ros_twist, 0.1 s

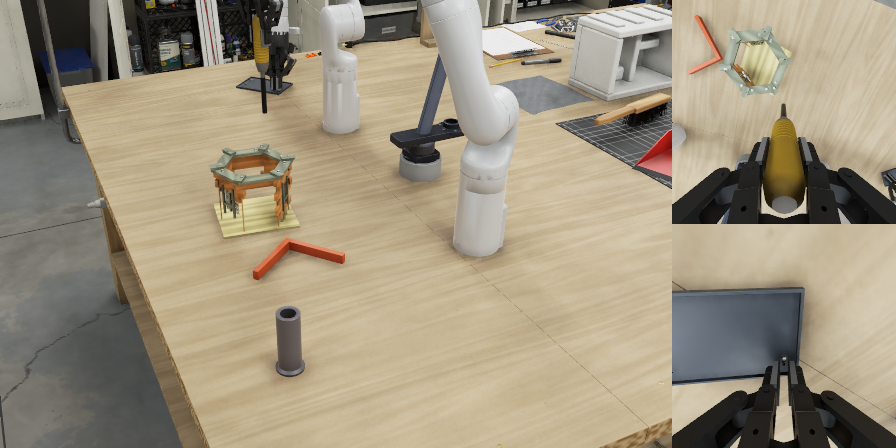R 121 -652 32, 13 24 -96, -66 75 10, 8. L 365 -61 373, 0 0 -100, 29 -96 0, 30. Camera 864 1395 827, -36 -78 -51, -91 42 0

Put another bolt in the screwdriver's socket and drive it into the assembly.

right_twist: {linear: {x: 0.000, y: -0.001, z: -0.010}, angular: {x: 0.00, y: 0.00, z: 0.00}}
right_gripper: {position: 0.009}
left_twist: {linear: {x: 0.000, y: 0.000, z: 0.000}, angular: {x: 0.00, y: 0.00, z: 0.00}}
left_gripper: {position: 0.000}
